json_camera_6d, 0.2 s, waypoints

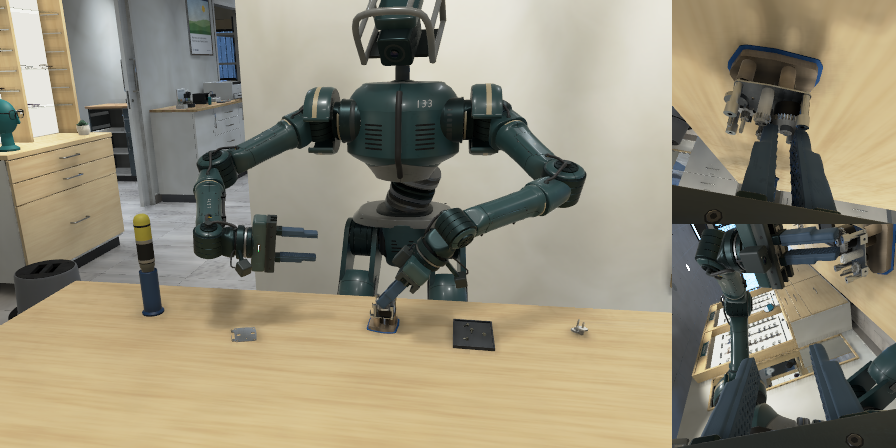R -52 45 1147, 99 6 11, -9 93 36, 41. L 99 152 1120, -60 69 40, -29 28 -92, 12. Base. Camera 530, -3 -96 -28
{"right": {"position": [-0.052, 0.045, 1.147], "rotation": [0.080, 0.366, -0.927, -0.091, 0.929, 0.359], "gripper": 0.041}, "left": {"position": [0.099, 0.152, 1.120], "rotation": [0.747, 0.664, -0.028, -0.286, 0.282, -0.916], "gripper": 0.012}, "base": [0.000, 0.000, 0.000]}

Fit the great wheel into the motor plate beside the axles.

{"right": {"position": [-0.052, 0.045, 1.147], "rotation": [0.081, 0.366, -0.927, -0.091, 0.929, 0.359], "gripper": 0.041}, "left": {"position": [0.099, 0.150, 1.119], "rotation": [0.749, 0.662, -0.029, -0.286, 0.284, -0.915], "gripper": 0.012}, "base": [0.000, 0.000, 0.000]}
